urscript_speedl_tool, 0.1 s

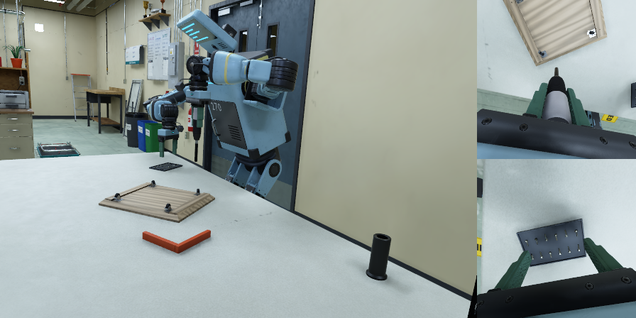R -326 342 1682, 0 100 0, -44 0 -90, 90. L -145 143 1289, 1 100 0, -55 0 83, 31. Base. Camera 419, 1 20 98, 100 -6 0

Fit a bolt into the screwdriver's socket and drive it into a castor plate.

speedl(in_tool([0.000, 0.000, 0.000, 0.00, 0.00, 0.00]), a=5) # right
rq_move(46) # right
speedl(in_tool([0.000, 0.000, 0.000, 0.00, 0.00, 0.00]), a=5) # left
rq_move(254) # left
set_base([0.013, -0.075, 0.00])
